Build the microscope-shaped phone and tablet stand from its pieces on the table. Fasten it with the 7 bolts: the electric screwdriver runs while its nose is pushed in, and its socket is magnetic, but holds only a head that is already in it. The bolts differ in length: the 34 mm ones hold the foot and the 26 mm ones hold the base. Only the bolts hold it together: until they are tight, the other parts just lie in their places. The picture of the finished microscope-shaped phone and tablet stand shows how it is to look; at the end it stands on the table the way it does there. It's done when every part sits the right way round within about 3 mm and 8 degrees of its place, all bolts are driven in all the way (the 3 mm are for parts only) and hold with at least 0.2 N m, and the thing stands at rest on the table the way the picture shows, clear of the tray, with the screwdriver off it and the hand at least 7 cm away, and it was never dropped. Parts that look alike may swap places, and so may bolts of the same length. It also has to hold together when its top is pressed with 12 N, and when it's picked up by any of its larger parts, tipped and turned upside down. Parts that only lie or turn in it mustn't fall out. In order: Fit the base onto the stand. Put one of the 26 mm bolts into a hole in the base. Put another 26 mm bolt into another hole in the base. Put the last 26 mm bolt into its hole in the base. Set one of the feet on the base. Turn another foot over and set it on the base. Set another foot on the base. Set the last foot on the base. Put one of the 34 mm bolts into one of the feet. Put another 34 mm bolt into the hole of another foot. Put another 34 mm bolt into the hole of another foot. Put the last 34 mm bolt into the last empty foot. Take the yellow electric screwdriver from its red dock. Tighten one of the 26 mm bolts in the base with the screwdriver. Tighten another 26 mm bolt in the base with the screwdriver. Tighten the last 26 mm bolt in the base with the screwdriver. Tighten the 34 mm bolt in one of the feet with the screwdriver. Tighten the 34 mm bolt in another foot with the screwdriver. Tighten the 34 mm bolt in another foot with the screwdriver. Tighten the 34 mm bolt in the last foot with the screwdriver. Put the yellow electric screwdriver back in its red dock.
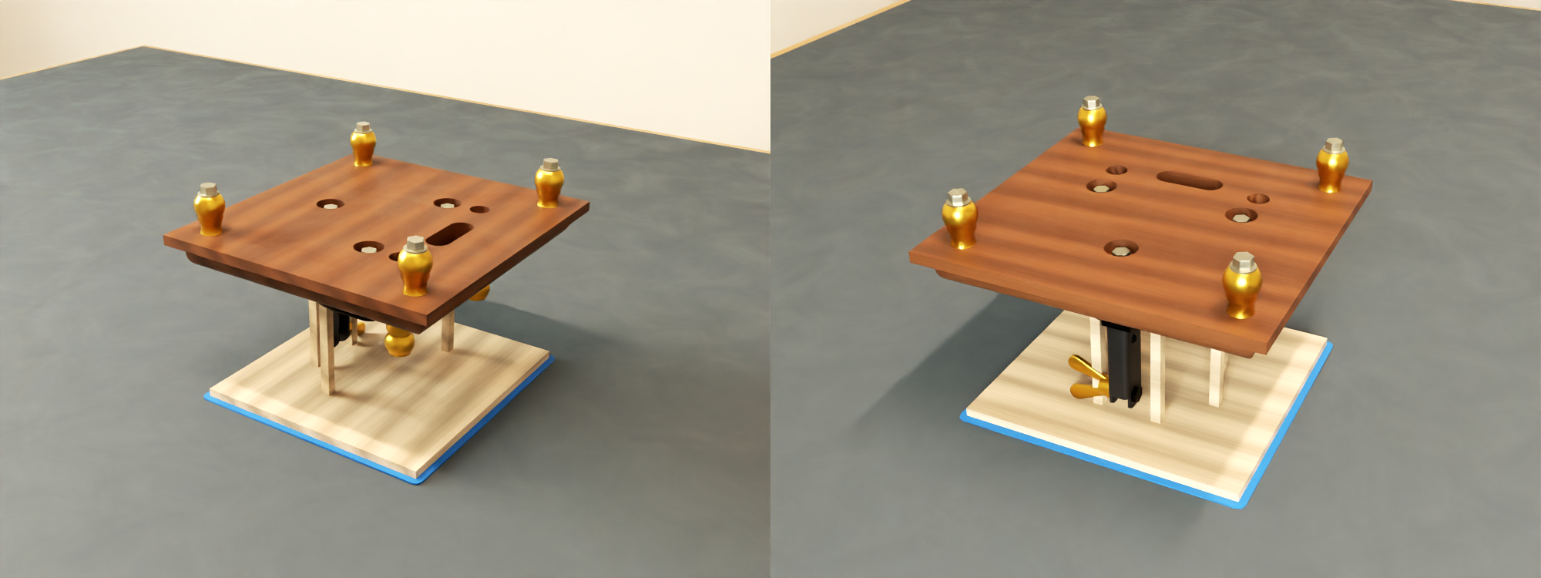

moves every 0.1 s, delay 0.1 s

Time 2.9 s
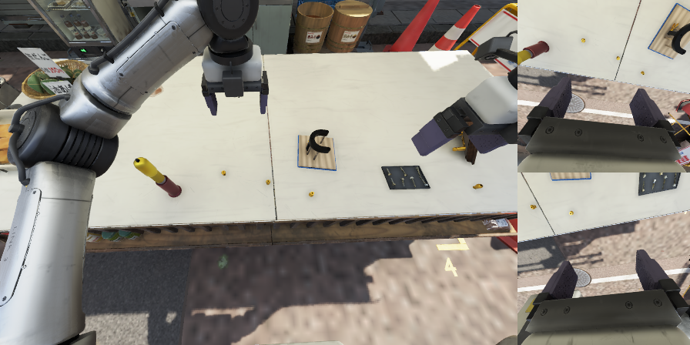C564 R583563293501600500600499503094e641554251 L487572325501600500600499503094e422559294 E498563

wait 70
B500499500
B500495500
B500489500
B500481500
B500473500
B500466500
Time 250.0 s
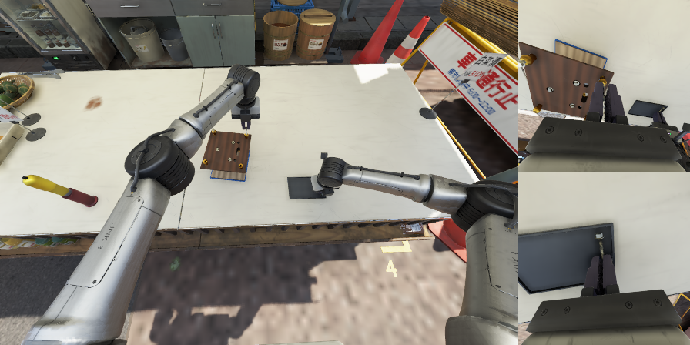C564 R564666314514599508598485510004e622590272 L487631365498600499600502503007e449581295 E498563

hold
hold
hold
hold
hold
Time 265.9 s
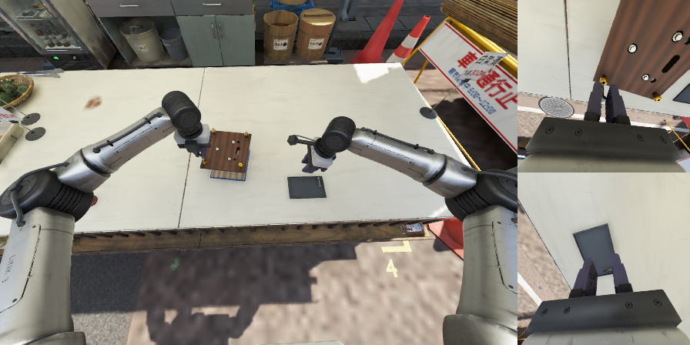C564 R546639326479598500499500600026e619587276 L449628334499600499600502503011e391587279 E498563

R521520496508450494500e506499494
R522520496507450494500
R521519496506450494500
R521519495504450493500
R520518495503454493500
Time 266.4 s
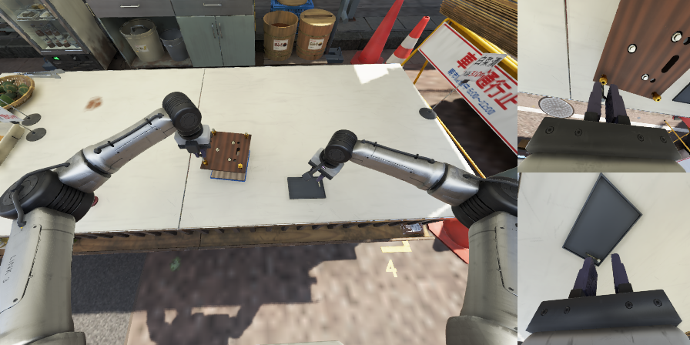C564 R555650324490599500421492560026e622588273 L449629334499600499600501503011e391588279 E498563

R518517497502460495500
R513517498501469496500e502500498
R509516499501479497500
R504512499501489499500
R501508499
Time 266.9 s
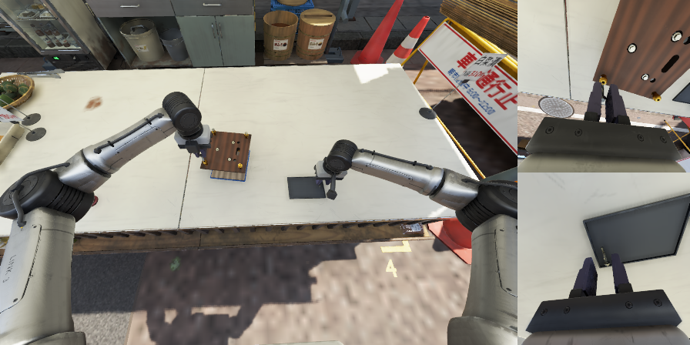C564 R563660322499600500400499498026e624589271 L449629334499600499600501503011e391588279 E498563

R500504500
hold
R500500500
hold
hold
hold
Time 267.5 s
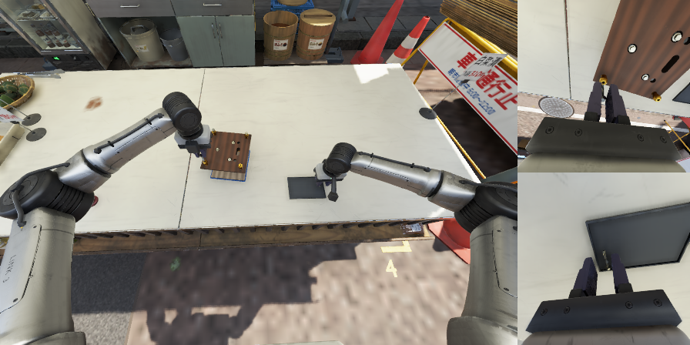C564 R563661322499600500400499497026e624590271 L449629334499600499600501503011e391588279 E498563

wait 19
R500500500500500500497
R500500500499500500500
R499501500498500499494 L500501501500500498500
R499502500496499499500 L500502501
R498504499493499500494 L499503501500500498500
R499505499492499500500 L499502501501500498500
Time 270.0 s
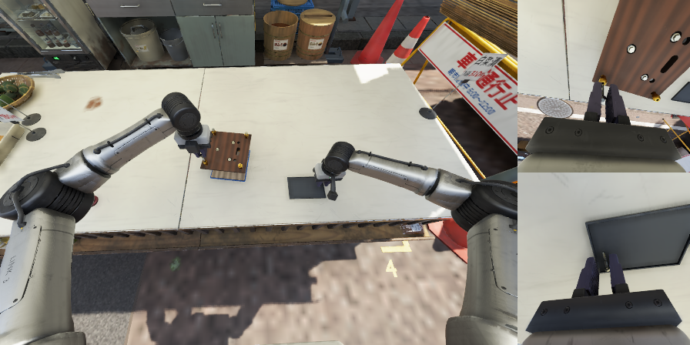C564 R563662322500600494400499496016e622590273 L449630334501600499600499503011e391588279 E498563

R498506499493499500494
R498506499495499500500
R499507499497499499500
R500506500
R500505500
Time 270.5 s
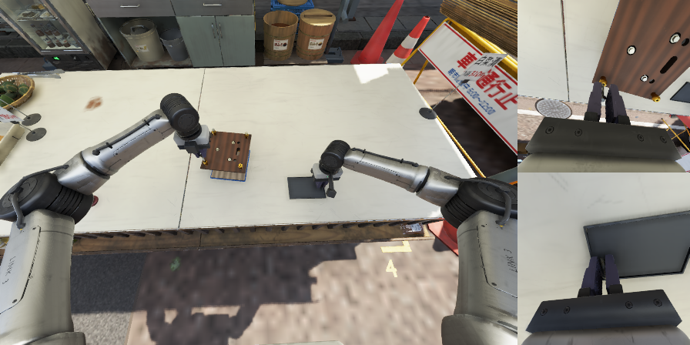C564 R562666322501599486400500494010e619592275 L449630334502600500600498503011e390588278 E498563

R501503500
hold
hold
R500500500500500500497
hold
hold
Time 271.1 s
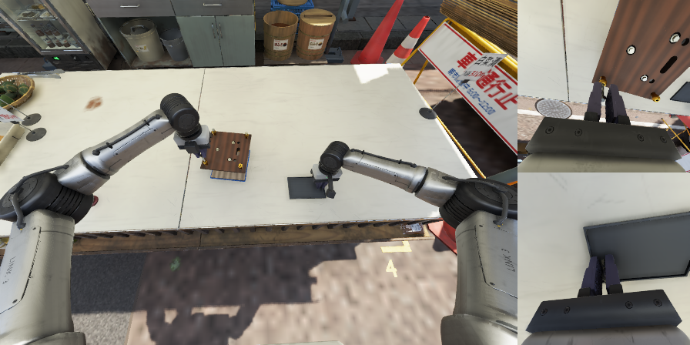C564 R562666322501599486400500494010e619592275 L449630334502600500600498503011e390589278 E498563

R500500500500500500497
hold
hold
R500500500500500500497
hold
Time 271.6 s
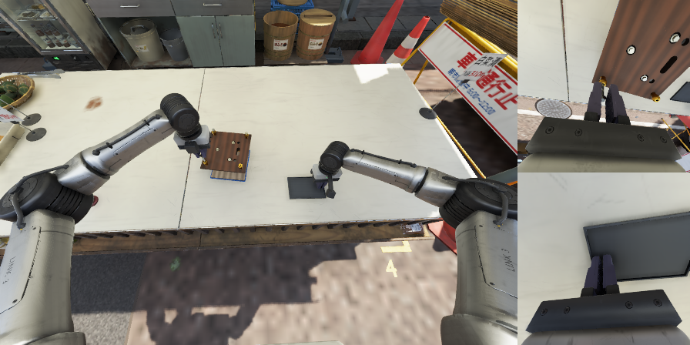C564 R562666322501599486400500494004e619592275 L449630334502600500600498503011e391589278 E498563

hold
R500500500500500500504
hold
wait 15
L501500499
L501501499
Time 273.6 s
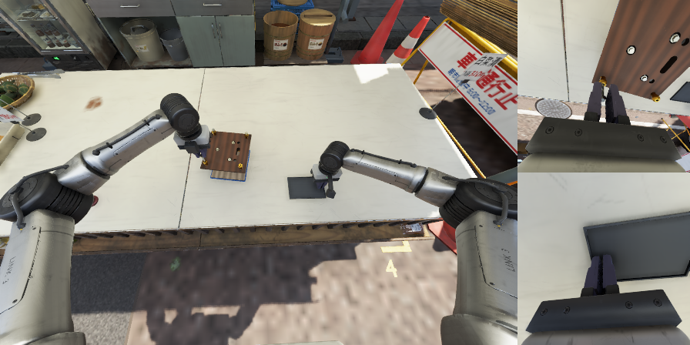C564 R562666322501599486400500494004e619592275 L449630334502600500600498503011e391589278 E498563

hold
L500502500
L500503500
hold
hold
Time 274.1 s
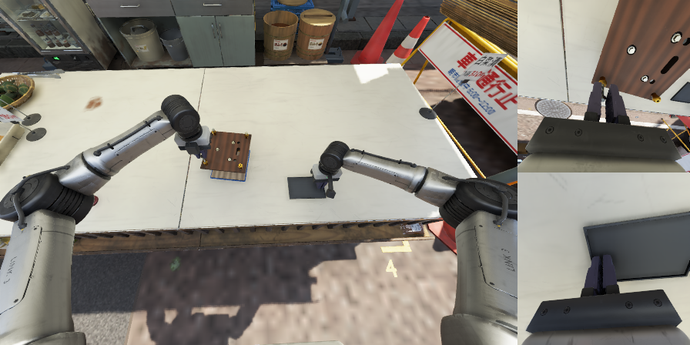C564 R562666322501599486400500494004e619592275 L449631334502600500600498503011e391589278 E498563

L500500500
hold
hold
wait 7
L500502500
L500504500
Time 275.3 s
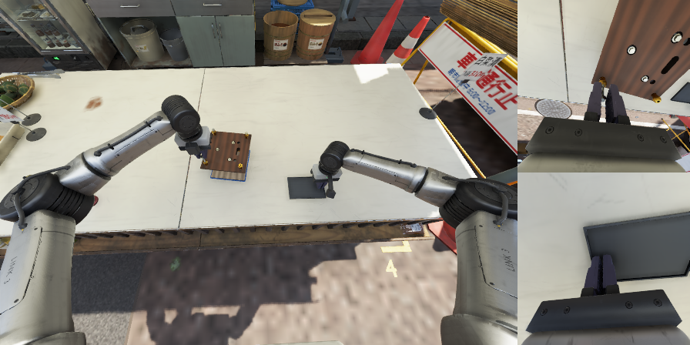C564 R562666322501599486400500494004e619592275 L449631334502600500600498503011e391589278 E498563

L500507500
L500509500
L499510500
L499509500
L499508500
